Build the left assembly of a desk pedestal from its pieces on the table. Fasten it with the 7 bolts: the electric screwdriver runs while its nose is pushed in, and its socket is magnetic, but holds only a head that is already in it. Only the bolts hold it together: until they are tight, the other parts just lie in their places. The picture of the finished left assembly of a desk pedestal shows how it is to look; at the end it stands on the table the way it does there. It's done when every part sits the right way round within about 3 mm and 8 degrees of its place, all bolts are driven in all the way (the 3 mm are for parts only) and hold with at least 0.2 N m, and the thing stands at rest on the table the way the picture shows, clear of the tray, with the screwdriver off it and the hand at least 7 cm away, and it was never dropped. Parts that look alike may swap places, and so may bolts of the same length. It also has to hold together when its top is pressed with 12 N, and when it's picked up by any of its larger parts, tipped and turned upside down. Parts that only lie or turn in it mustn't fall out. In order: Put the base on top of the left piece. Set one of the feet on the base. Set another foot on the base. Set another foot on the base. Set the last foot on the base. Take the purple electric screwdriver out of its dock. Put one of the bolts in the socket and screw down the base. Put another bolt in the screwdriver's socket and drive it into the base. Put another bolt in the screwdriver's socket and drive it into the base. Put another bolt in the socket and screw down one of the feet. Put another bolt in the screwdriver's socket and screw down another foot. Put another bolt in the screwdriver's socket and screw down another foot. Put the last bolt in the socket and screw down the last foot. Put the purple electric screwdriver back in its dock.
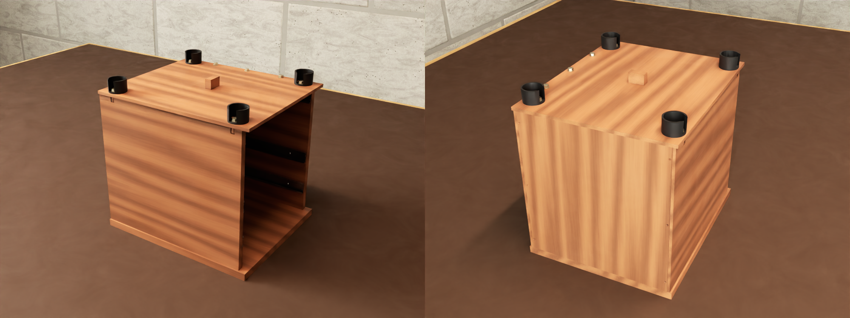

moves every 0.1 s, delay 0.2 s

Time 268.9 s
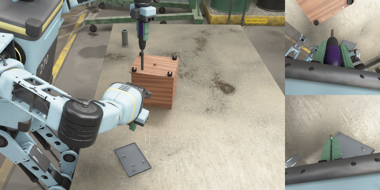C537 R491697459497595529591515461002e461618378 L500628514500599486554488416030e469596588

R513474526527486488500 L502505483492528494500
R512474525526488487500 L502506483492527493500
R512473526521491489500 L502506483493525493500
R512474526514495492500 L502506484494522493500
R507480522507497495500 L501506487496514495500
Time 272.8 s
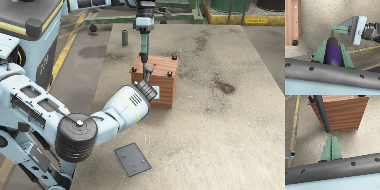C537 R502673484501560580600500499002e458629377 L502634498499594466479466408030e472606584

L500504498
L500502499
L500501499
L500501500
L500501500
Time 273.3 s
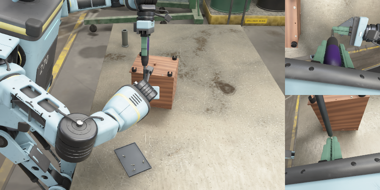C537 R502673484501560580600500499002e458629377 L503637497499594466479466408030e472607583

L500501501
R500499500 L499501500
L498500500
L499499499
L500500498
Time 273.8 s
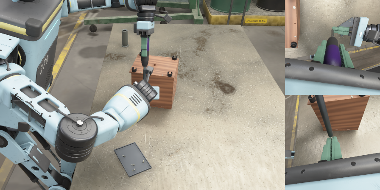C537 R502674484501560580600500499002e458629377 L503637497499594465479466408030e472608583

R500499500 L501500499500495502500
L501500500500490504500
R500499500501500500500 L500500500500487505500
L500501500500483506500
R500500500 L499500500501476508500
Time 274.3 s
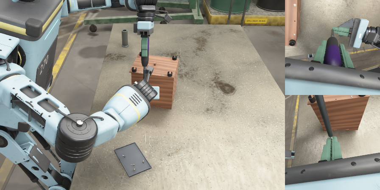C537 R502673484501560580600500499002e458629377 L503637497499594466486466407030e472607583

L499499500501470511500
L499500500501467512500
L500500500500466513500
L500500500500466513500
L499500500500467512500
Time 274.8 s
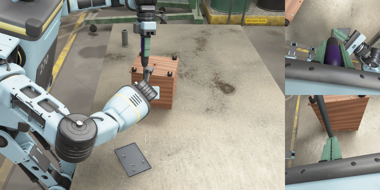C537 R502673484501559580600500499001e458629377 L503637497499594466537469412030e472607583

L499500500501470511500
L499500500500475509500
L500500500500486506500
hold
hold
